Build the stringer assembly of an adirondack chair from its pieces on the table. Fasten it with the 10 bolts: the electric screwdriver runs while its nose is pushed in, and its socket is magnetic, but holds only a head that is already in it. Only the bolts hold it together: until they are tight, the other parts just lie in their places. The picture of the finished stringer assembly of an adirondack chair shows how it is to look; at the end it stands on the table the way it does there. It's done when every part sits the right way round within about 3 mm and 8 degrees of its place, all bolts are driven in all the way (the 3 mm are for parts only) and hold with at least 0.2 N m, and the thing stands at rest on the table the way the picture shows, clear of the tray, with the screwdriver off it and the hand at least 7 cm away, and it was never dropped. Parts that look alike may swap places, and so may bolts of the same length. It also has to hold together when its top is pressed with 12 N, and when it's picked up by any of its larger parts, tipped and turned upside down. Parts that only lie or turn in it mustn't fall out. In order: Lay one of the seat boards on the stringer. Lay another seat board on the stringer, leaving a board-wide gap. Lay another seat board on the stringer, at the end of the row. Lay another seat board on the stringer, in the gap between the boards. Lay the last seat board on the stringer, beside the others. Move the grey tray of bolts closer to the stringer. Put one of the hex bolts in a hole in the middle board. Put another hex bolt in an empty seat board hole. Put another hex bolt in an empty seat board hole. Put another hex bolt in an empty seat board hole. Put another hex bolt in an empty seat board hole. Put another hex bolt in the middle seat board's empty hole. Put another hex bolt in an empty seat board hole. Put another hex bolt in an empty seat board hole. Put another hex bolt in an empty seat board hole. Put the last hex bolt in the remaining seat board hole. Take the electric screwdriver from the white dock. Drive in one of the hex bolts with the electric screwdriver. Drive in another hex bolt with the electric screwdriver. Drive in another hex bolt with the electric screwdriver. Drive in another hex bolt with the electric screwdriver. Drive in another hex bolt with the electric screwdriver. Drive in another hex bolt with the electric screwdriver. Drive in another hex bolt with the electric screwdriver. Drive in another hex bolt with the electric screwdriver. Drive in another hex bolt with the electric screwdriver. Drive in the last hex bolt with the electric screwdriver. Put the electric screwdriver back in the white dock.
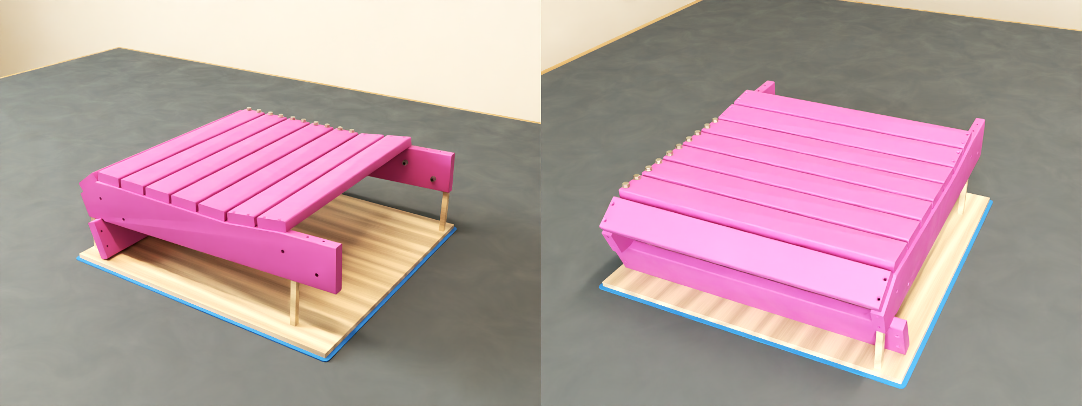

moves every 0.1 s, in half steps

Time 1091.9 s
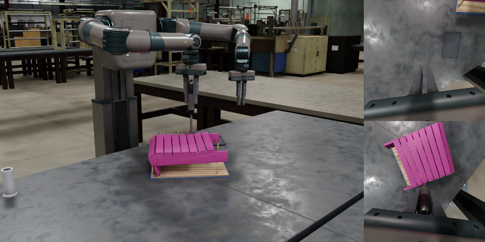C514 R510587670500600500410500543030e437515626 L577605745500600500403500477012e582515827

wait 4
R497498501
R497500501
R497502501
hold
hold
hold
R499502502
hold
R496502503
R496502500
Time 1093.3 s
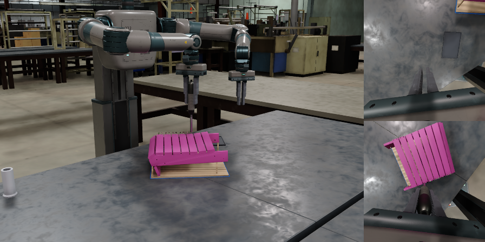C514 R510587670500600500410500543030e437515627 L577605745500600500403500477012e582515827

hold
hold
R496504500
R497508501
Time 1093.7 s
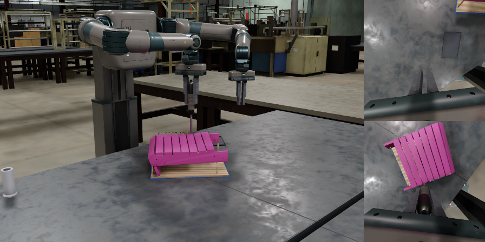C514 R510587670500600500410500543030e437516626 L577605745500600500403500477012e582515827

R497510501
R497510501
hold
hold
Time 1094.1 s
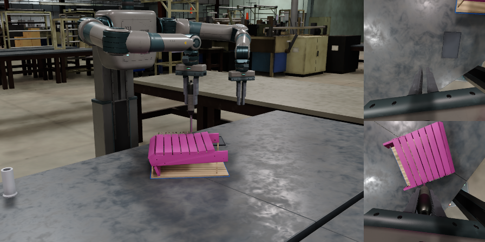C514 R510588670500600500410500543029e437516627 L577605745500600500403500477012e582515827

hold
hold
R497504501
hold
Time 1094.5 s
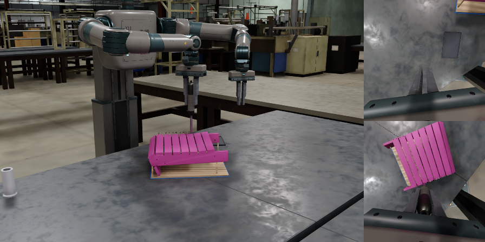C514 R510588670500600500410500543030e437516626 L577605745500600500403500477012e582515827

hold
R497504501
hold
R497506501
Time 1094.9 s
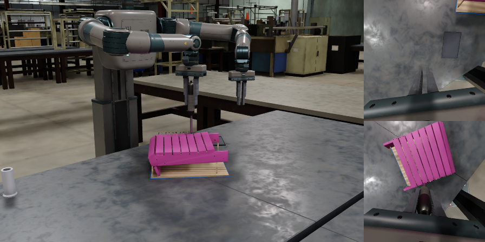C514 R510588670500600500410500543030e437516627 L577605745500600500403500477012e582515827

hold
hold
hold
R497506501
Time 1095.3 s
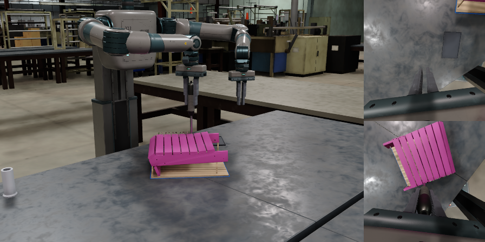C514 R510589670500600500410500543030e437516627 L577605745500600500403500477012e582515827

hold
R497506501
R497506501
hold
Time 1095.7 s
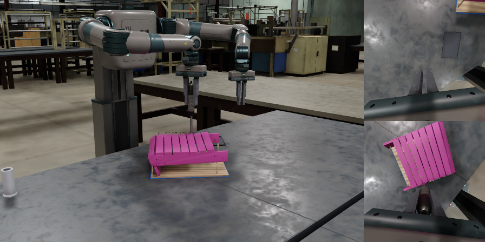C514 R510589670500600500410500543030e437516627 L577605745500600500403500477012e582515827

hold
R497506501
hold
hold
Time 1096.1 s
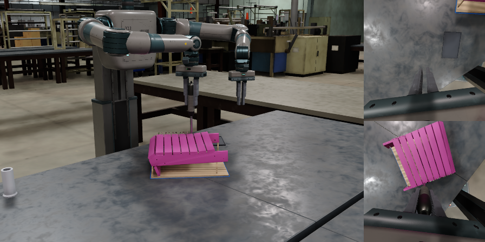C514 R510589670500600500410500543030e437517627 L577605745500600500403500477012e582515827

hold
hold
hold
hold
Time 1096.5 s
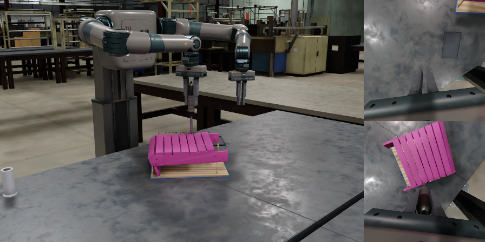C514 R510589670500600500410500543030e437517627 L577605745500600500403500477012e582515827

hold
hold
R496504503
hold
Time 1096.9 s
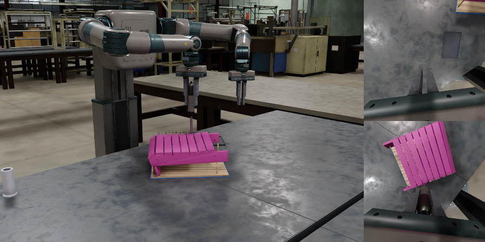C514 R510589670500600500410500543030e437517627 L577605745500600500403500477012e582515827

R496506503
hold
hold
hold
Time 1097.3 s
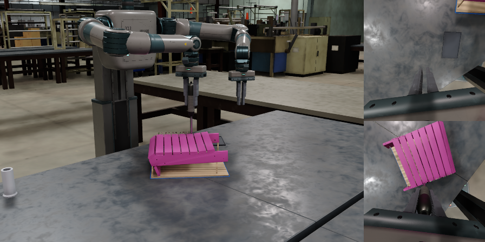C514 R510589670500600499410500543030e437517627 L577605745500600500403500477012e582515827

R496506500
hold
hold
hold
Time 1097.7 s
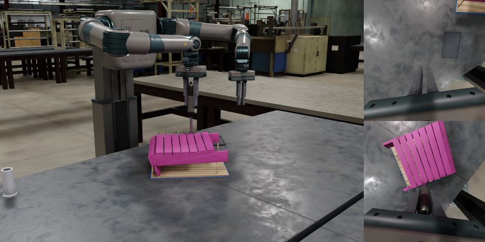C514 R510589670500600500410500543030e437517627 L577605745500600500403500477012e582515827

hold
R497506501
hold
hold
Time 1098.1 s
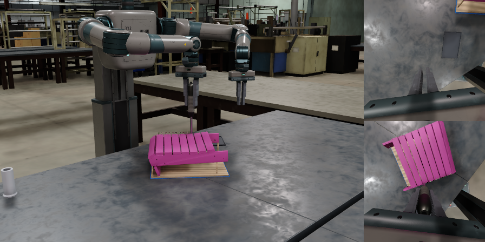C514 R510590670500600500410500543030e437517627 L577605745500600500403500477012e582515827

hold
hold
R499504502
hold
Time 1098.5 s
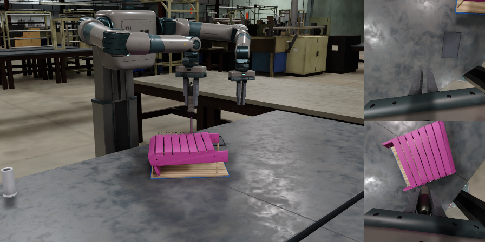C514 R510590670500600500410500543030e437517627 L577605745500600500403500477012e582515827

hold
R497506501
hold
hold
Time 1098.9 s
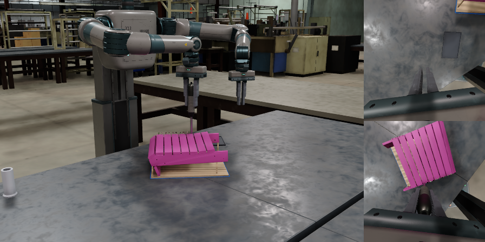C514 R510590670500600499410500543030e437517627 L577605745500600500403500477012e582515827

hold
hold
hold
hold
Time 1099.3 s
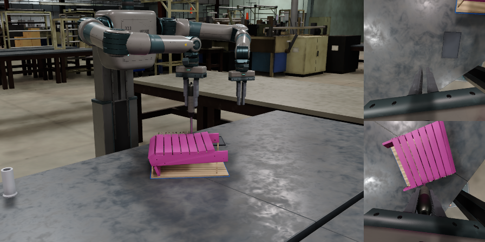C514 R510590670500600500410500543030e437517627 L577605745500600500403500477012e582515827

hold
R497506501
hold
hold
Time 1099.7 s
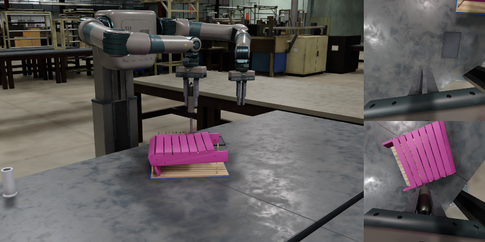C514 R510590670500600500410500543030e437517627 L577605745500600500403500477012e582515827

hold
R496500500
R496494500
R496492500
hold
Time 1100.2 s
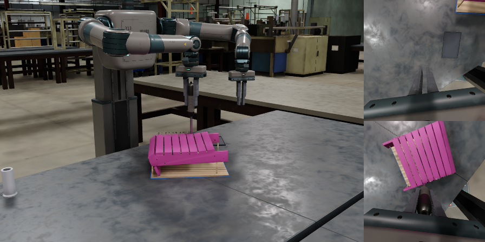C514 R510589670500600500410500543030e437517627 L577605745500600500403500477012e582515827

hold
hold
hold
hold
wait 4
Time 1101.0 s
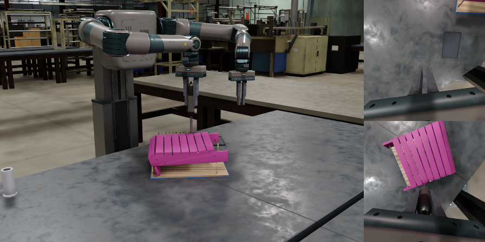C514 R510589670500600500410500543030e437517626 L577605745500600500403500477012e582515828

hold
hold
hold
hold
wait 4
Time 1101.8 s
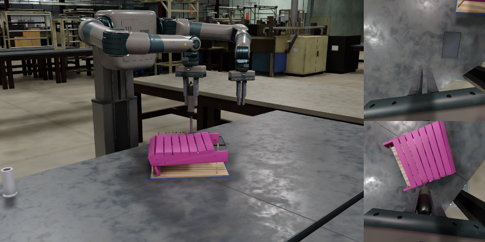C514 R510589670500600500410500543030e436517626 L577605745500600500403500477012e582515828

hold
hold
hold
hold
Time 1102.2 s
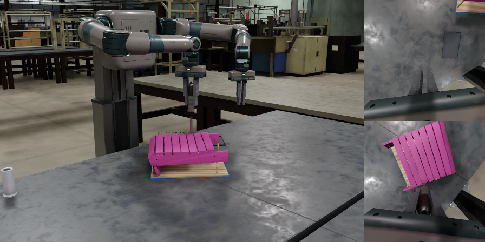C514 R510589670500600500410500543030e436517626 L577605745500600500403500477012e582515828

hold
hold
hold
hold
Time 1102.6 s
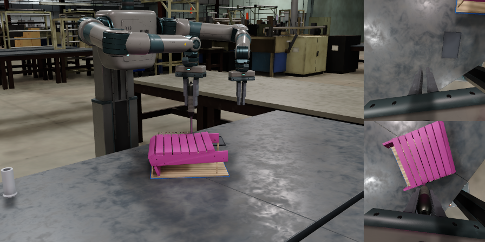C514 R510589670500600500410500543030e436517626 L577605745500600500403500477012e582515828

hold
hold
hold
hold
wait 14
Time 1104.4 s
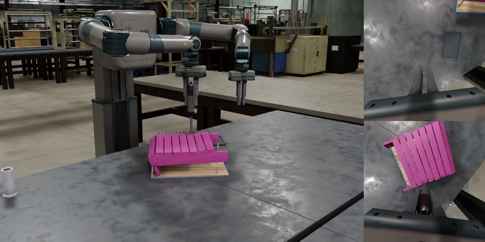C514 R510589670500600500410500543030e436517626 L577605745500600500403500477012e582515828

hold
hold
hold
hold
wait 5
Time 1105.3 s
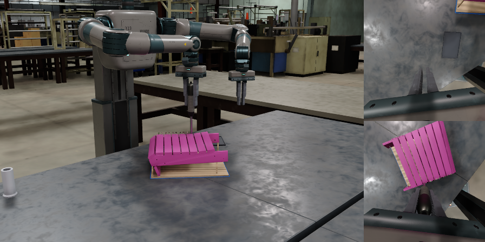C514 R510589670500600500410500543030e436517626 L577605745500600500403500477012e582515828

hold
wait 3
R497492501
R497484501
R495476502
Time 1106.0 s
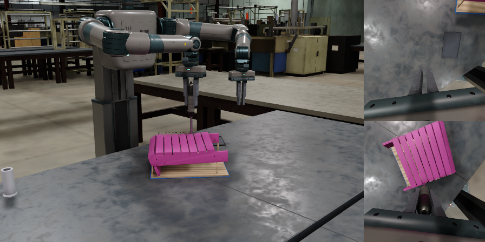C514 R510589670500600500410500543030e436517626 L577605745500600500403500477012e582515828

R493470501
R486474502
R476482499
R472492497
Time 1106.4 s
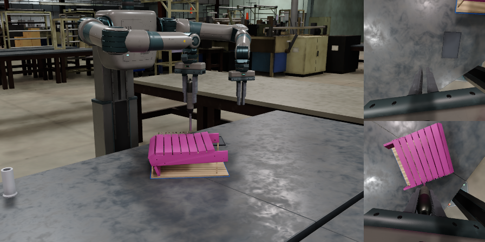C514 R509586670500600500410500543030e436515626 L577605745500600500403500477012e582515828

R472498497
R480504499
R488506501
R495506502e502500501
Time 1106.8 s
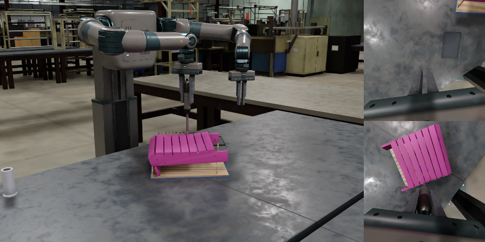C514 R505586669500600500410500543030e433515625 L577605745500600500403500477012e582515828

R497506501
R498504499
hold
hold
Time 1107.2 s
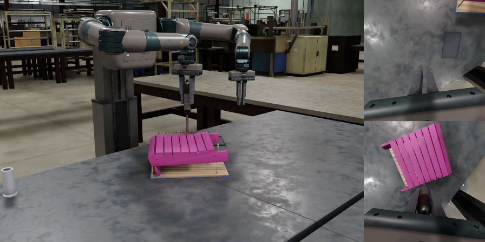C514 R506587670500600500410500543030e433515625 L577605745500600500403500477012e582515828

hold
hold
hold
hold
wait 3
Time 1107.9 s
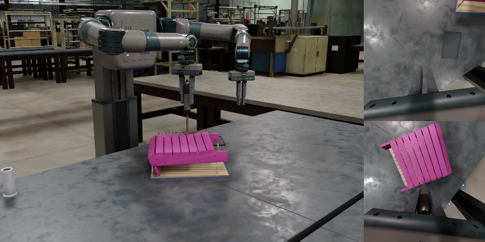C514 R506587669500600500410500543030e433515625 L577605745500600500403500477012e582515827

hold
hold
hold
hold
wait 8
